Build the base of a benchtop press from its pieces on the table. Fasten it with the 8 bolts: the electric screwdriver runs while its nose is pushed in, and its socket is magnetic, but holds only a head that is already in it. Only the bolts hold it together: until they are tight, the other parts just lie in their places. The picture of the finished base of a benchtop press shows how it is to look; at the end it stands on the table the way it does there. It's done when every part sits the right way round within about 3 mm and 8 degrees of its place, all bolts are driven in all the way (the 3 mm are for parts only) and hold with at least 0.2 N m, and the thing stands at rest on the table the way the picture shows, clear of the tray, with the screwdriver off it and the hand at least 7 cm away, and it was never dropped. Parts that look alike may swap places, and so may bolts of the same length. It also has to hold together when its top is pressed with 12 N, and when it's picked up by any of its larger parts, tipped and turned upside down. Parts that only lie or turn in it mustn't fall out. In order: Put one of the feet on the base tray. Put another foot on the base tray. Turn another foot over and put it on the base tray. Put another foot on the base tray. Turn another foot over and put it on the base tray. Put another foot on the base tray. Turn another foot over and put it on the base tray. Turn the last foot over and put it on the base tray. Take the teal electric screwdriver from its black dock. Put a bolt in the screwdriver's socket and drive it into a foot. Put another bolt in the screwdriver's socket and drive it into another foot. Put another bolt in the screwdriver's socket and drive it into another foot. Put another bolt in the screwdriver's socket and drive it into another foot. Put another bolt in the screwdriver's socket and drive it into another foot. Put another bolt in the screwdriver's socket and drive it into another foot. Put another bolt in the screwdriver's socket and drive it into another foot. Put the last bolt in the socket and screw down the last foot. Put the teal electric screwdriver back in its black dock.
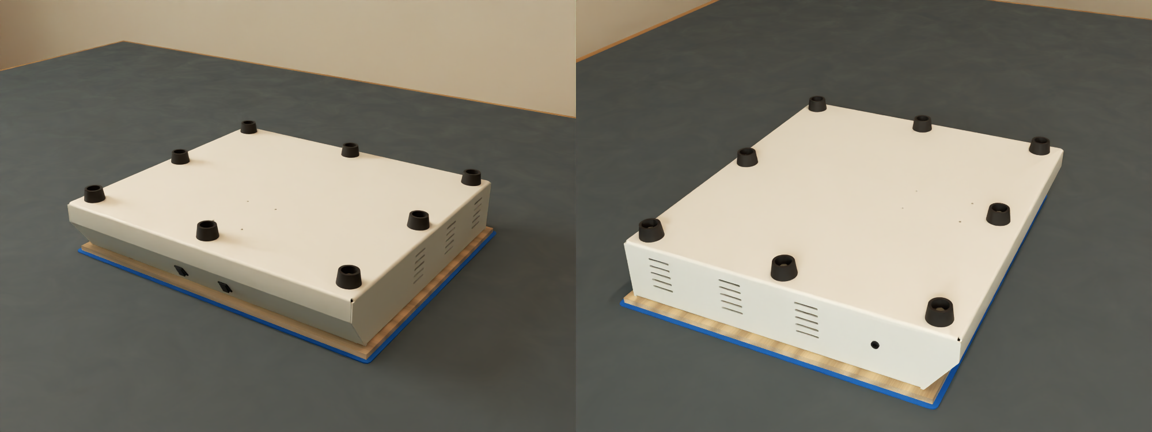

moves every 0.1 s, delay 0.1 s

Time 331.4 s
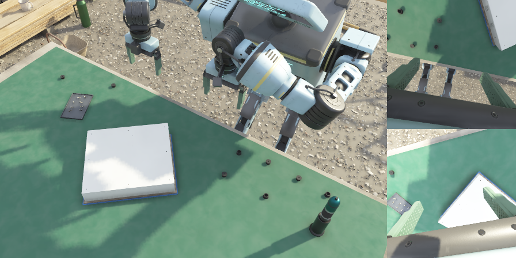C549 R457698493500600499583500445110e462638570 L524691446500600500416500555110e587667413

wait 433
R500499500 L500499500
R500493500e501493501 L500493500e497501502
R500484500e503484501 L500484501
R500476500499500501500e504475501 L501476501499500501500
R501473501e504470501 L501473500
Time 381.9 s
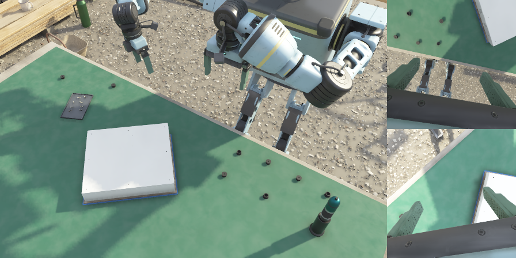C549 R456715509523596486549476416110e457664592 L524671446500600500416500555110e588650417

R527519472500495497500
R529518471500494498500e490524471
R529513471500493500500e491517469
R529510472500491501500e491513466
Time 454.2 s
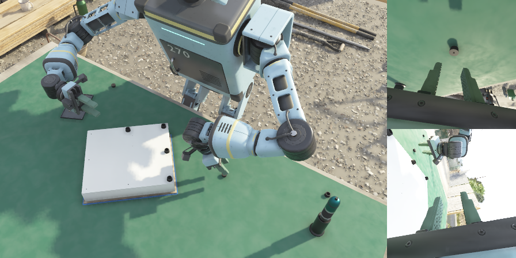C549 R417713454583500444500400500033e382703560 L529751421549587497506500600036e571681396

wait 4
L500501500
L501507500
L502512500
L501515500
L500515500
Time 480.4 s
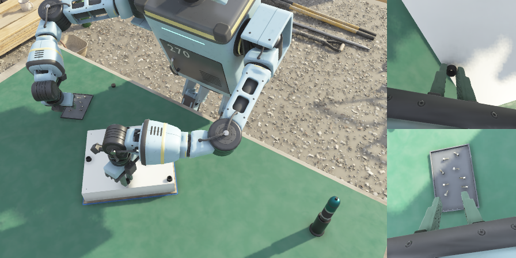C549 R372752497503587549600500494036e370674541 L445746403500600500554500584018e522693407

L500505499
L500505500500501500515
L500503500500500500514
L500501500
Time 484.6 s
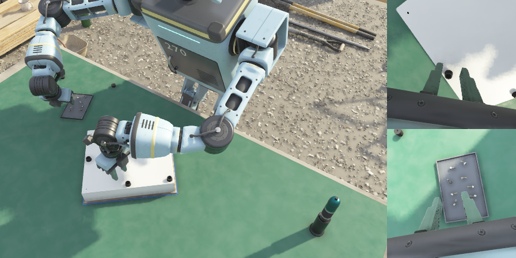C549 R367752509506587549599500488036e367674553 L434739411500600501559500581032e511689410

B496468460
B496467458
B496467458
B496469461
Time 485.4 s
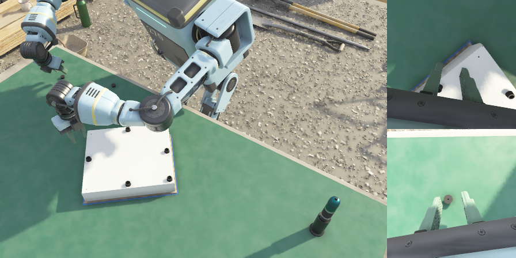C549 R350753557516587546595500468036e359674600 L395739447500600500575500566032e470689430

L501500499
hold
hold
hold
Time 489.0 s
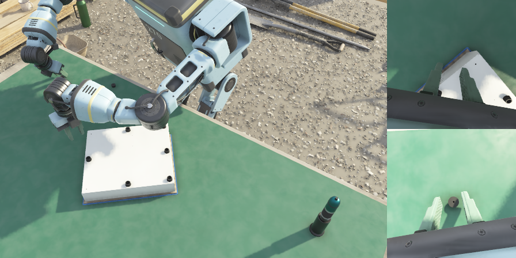C549 R348761557516587547594500467036e359678597 L394739448500600501575500566032e469689430

R500505500
hold
R500500500
R500500500500500500464
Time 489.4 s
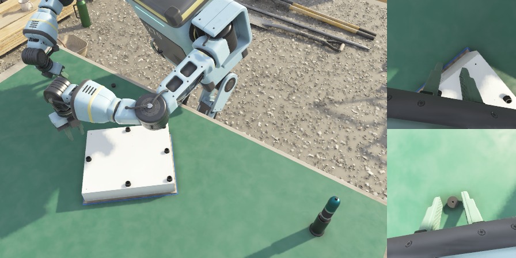C549 R348762557516587547594500467036e359679596 L394739448500600501575500566032e469689430

hold
hold
hold
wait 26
R500494499 L500500501502499500500
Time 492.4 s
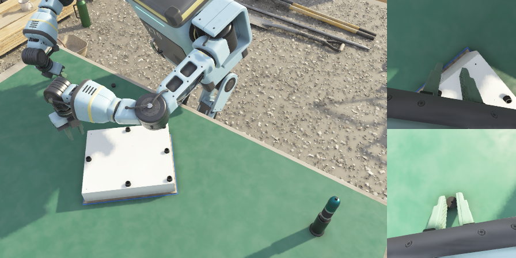C549 R348763557516587547594500467019e359679596 L394739448500600501575500566032e469689430

R501485497 L501499504504497500500
R505479492498499500500 L502497507508494499500
R511477485495497499500 L503496509511492499500
R514478480491495498500 L504496511514490499500
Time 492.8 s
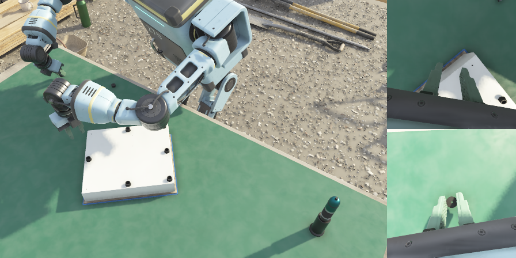C549 R349756554516588545595499468019e359676598 L395739450500600509571493570032e470691430

R514483477486493497500e500490509 L504495512515489499500
R514488476483492496500 L503495513516489499500
R516490475483492496500 L502494513516489499500
R517490475483492497500 L503495513516489499500
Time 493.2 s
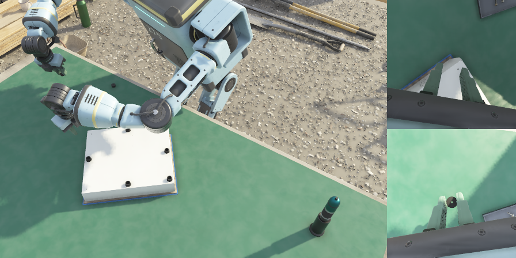C549 R355749544516595528597490480019e359673602 L396736455498595531559476577032e473695429

R517490475483492497500 L502494512516489499500
R517490475483491496500 L503494512516489499500
R517490475483491496500 L503493512516489499500
R516490474483491496500 L502493512516489499500
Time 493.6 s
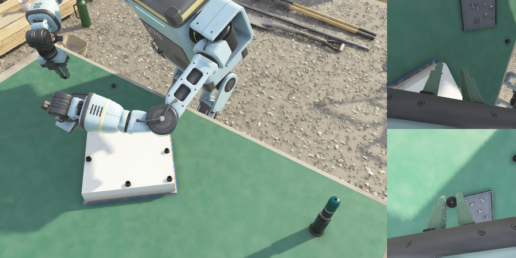C549 R363744533518598505598482496019e360673606 L397734461493585552545457578032e478701429

R516489474483492497500e501498505 L502493513516489499500
R517488474483492497500 L502494513516489499500
R518488474482491496500 L502494512516489499504
R517488475483491496500 L501493511516489499500
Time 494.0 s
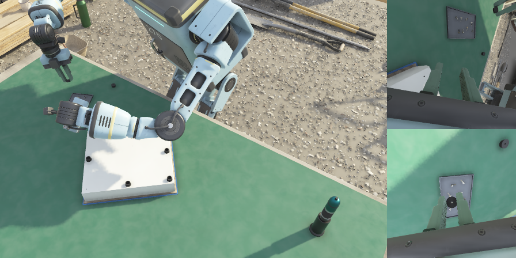C549 R370739522524596484597478514019e361673607 L398731466484571568532438572034e483707430

R517488475483492497500 L501493511516489499497
R517487475483492497500 L502493511516489499500
R517487476482491496500 L502492510516489499500
R517487476482491496500 L502492510516489499500
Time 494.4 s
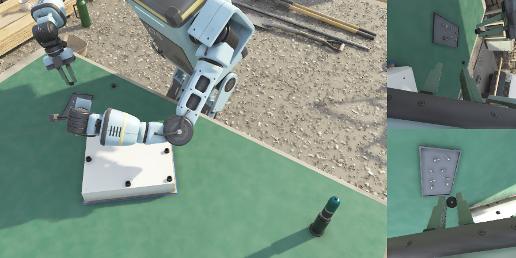C549 R378734512532588464593479532019e361675608 L399728471473554580520422559033e490715432

R517487475483492496500e500504497 L501493510516489499500
R518487474483492497500 L501493510516489499500
R518487475483492497500 L501492510516489499500e519516509
R519487476483491496500 L501493510516489499500
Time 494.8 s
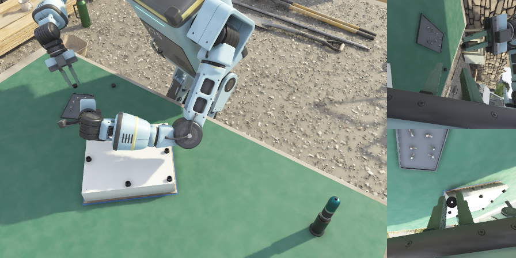C549 R385728501541574448587485548019e361678606 L399724475460535585510410542033e497722436

R517486476483491496500 L501492509516489499500
R516487478484492497500 L502493509516489499500
R514489480485493497500 L501493508516488499500
R512491484488494498500 L501493507515489499500
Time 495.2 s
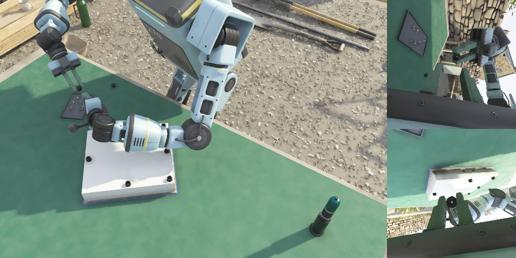C549 R392723491552558438579494561019e362684602 L400721479446516583503402521033e506729442

R509494488491496498500 L501493507514491499500
R505496493494498499500 L501495506512492499500
R502499498 L501497503508494500500
L500498502504497500500
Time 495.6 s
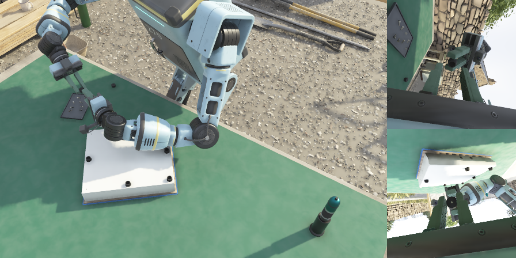C549 R396720487557549434576500565019e362687600 L401719481436502576499400502033e511734448

L500499501502499500500
hold
hold
hold
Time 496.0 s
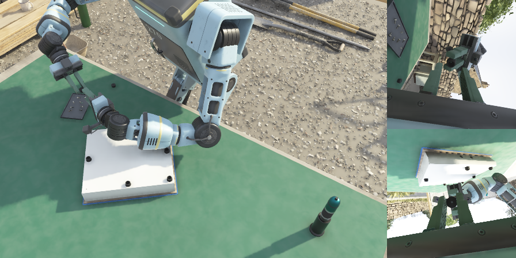C549 R396720487557549434576500565019e362687600 L401719481434500575500400499033e511735449

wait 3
L497500503
L493501507
L491501509
L492501509
L493500507
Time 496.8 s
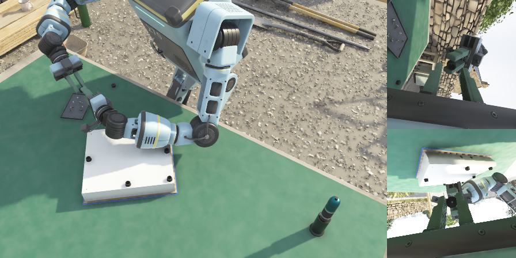C549 R396720487557549434576500565019e362687600 L398719484434500575500400499033e508735451

L494499506
L496499505
hold
hold
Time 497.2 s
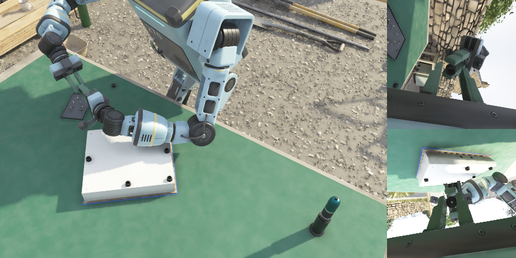C549 R396720487557549434576500565019e362687600 L396719487434500575500400499033e507735451

L500500500500500500467
hold
hold
hold
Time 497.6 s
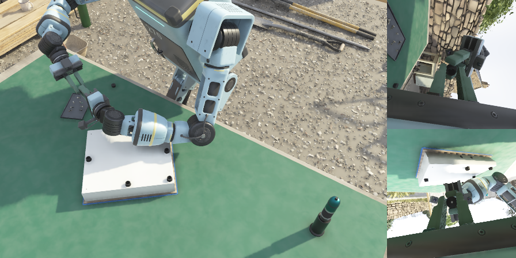C549 R396720487557549434576500565019e362687600 L396719487434500575500400499018e507735451

hold
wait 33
R500500500500500500517
hold
hold
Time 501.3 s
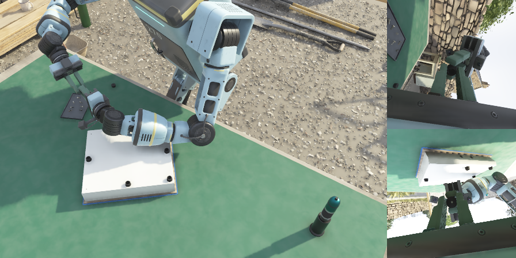C549 R396720487557549434576500565032e362687600 L396719487434500575500400499017e507735451

hold
R500500499
hold
R500500500
hold
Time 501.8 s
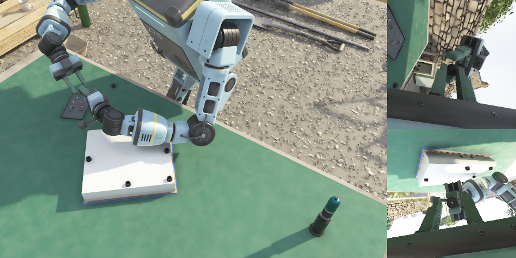C549 R396720487557549434576500565036e362687600 L396719487434500575500400499017e507735451

R499499504 L502502496
R495497511e500493510 L505505488
R494498519502500501500 L506507483498500498500
R498504523506502502500 L504509484494500495500
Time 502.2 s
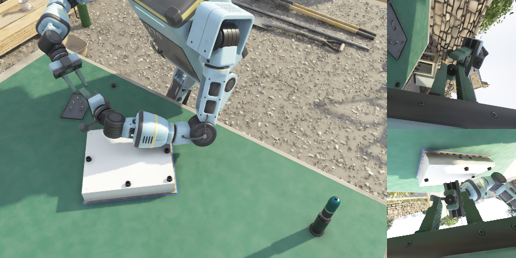C549 R394719491556550434576500565036e362685604 L397721483434501575498400500017e508735450

R502510524511504503500 L502509487490500492500
R503514522515506505500 L501509490487500489500
R504514520517507506500 L501509491486500487500
R504514518517507506500 L502509491485500487500
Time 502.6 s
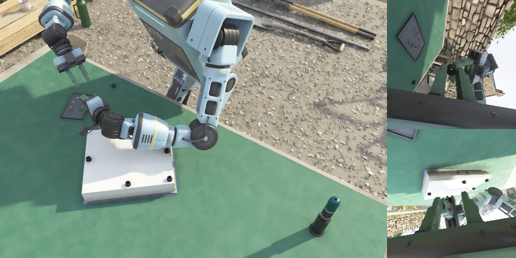C549 R395725501547566442581493558036e362679609 L398724478436524573484403517017e508729440

R505515518518507505500 L502509491485500487500
R506515518518507505500 L502509491485500487500
R507515518518506506500 L502509491485500488500
R506515518518506506500 L502509490485500488500
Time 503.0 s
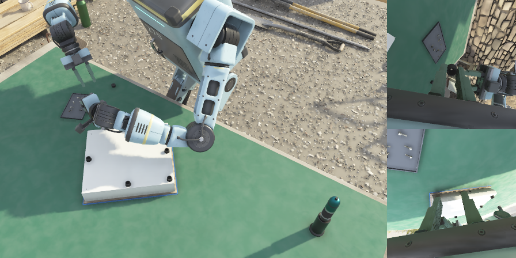C549 R398731508536583457588486546036e361677607 L399728474443551565466414538017e504721432

R506514518517507506500 L503509491485500487500
R506513519517507506500e496496485 L503508490485500487500
R506513520518507506500 L503508490486500487500
R506512519518507506500 L503508490486500487500
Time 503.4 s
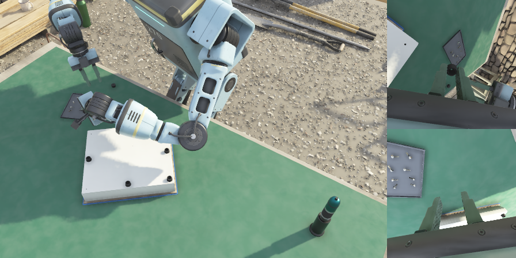C549 R400737516525594477593484533036e360676601 L400732470455573551452432555017e497713428

R506512520518507505500 L503508490485500487500
R506512521517507505500 L502507489485500487500
R506512521517507506500 L502507489485500487500
R507512520518506506500 L503507490485500487500e478481499
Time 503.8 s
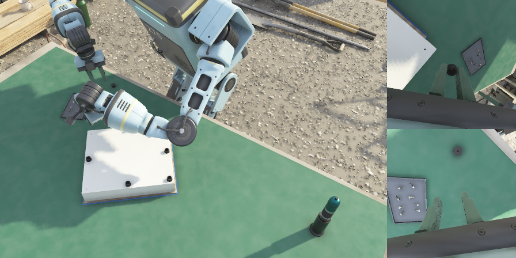C549 R403742525515599499597485518036e359677593 L401735466471590533441456567017e488706426

R507511519518506506500 L503506490485500487500
R507510519517507506500 L503506489485500487500
R507510520517507506500 L503506489486500488500
R508511519518507505500 L503504490487500489500
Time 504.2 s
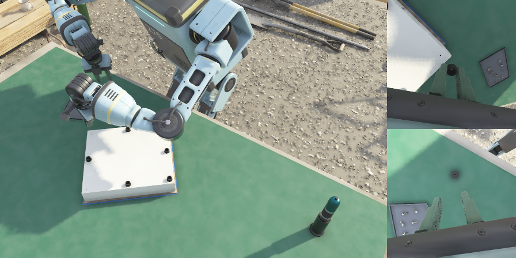C549 R406747533508597523599491505036e359680583 L402738461488598513435483574017e479699428

R508511519517507505500e502508477 L503503492489500491500
R508510518515506505500 L502502494492500493500
R506508515513505504500 L501502496495500495500
R504505511510504503500
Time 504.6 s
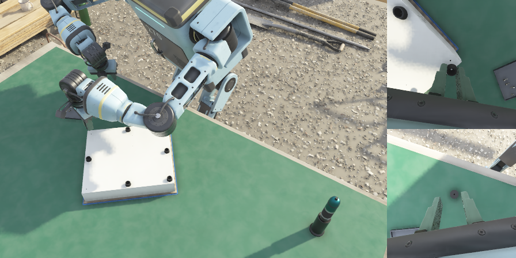C549 R409751541505589544600497495036e360684575 L403739458499600500434499575017e474697429

R502503506506502502500
R501501503
hold
R500500500500500500500
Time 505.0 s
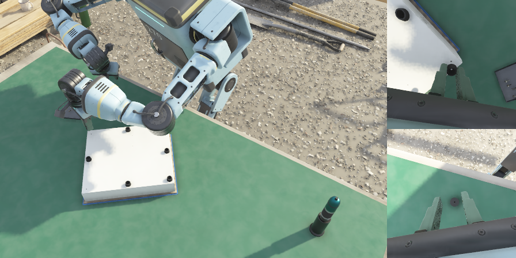C549 R409752543504587549600500493036e360685574 L403739458500600500434500575017e474696430

hold
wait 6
R500503500 L501503500
R499509500 L501509500
R499514500 L501514500
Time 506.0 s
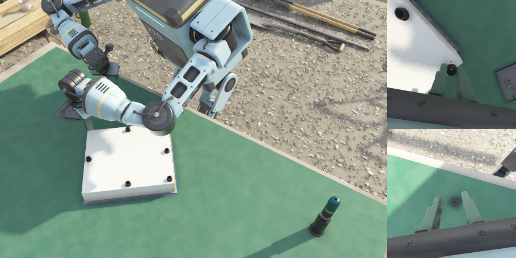C549 R409754543504587549600500493036e360686574 L403741458500600500434500575017e474697430

R500516500 L500515499
R500515500 L500513499
R500511500 L500510499
R500508500 L500507500
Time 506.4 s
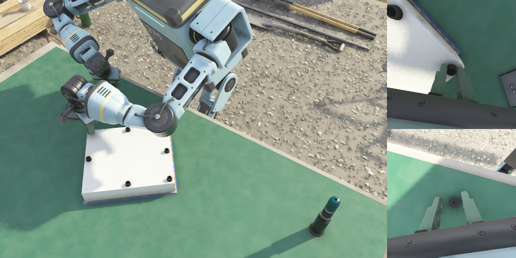C549 R409760543504587549600500493036e361689573 L403746458500600500434500575017e475700430

R500508500 L500505500
R500506500 L500504500
R501503499
hold
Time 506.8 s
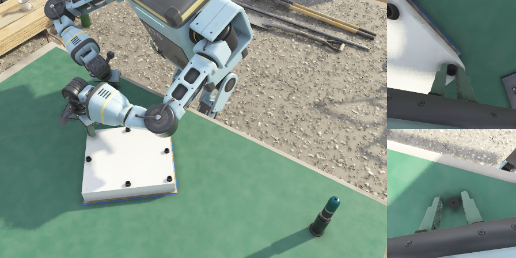C549 R409762542504587549600500493036e362690573 L403748458500600500434500575017e475700431

R500500500
R500500500500500500464 L500501500500500500515
R500500500
hold
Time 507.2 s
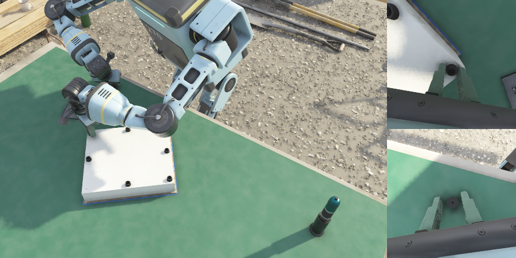C549 R409762542504587549600500493021e362690573 L403748458500600500434500575032e475701431

hold
hold
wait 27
R500497500 L500497500
R500490498 L500489500e499492497
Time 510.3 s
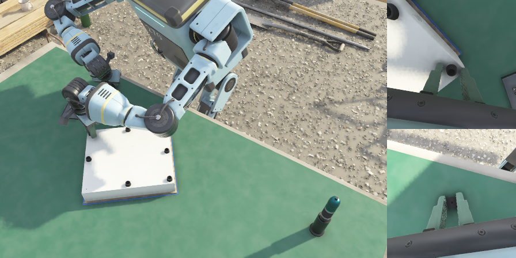C549 R409762542504587549600500493018e362690573 L403748458500600500434500575032e475700431

R500482494499500500500 L500481501501500501500
R499477486497499499500 L500477501504500504500
R499478480494497498500 L500480502508500507500
R500481477490495496500 L500483503512500510500
